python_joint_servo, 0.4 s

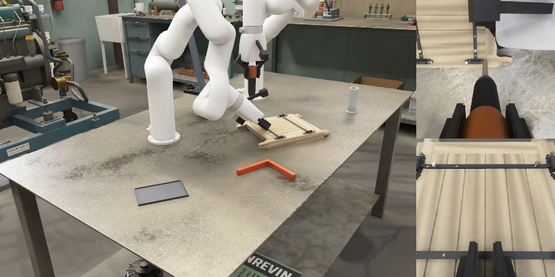R joints 51 32 -38 162 -48 -69 9, 374 -96 58, 38 65 -66, 86 -51 0, 14. L joints 152 -44 -74 118 -43 80 -119, 290 -50 240, 0 -1 -100, -51 -86 1, 37. Camera 1088 -1303 596, -58 71 -39, 78 62 -3
right.servo_j([0.891, 0.562, -0.671, 2.832, -0.837, -1.196, 0.157])
right.gripper.move(0.014)
left.servo_j([2.649, -0.768, -1.295, 2.060, -0.747, 1.392, -2.072])
left.gripper.move(0.037)

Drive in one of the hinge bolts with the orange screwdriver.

right.servo_j([0.890, 0.575, -0.665, 2.828, -0.832, -1.193, 0.158])
left.servo_j([2.644, -0.771, -1.300, 2.074, -0.751, 1.380, -2.069])
left.gripper.move(0.000)
